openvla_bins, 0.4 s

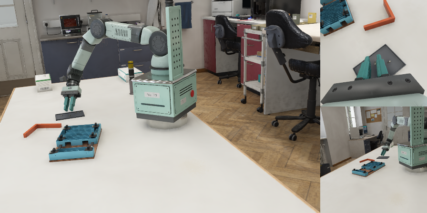R -481 10 1875, -4 90 -43, -98 5 20, 20. Camera 1347, -6 -95 -30

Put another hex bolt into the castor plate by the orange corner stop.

128 126 133 78 126 143 54
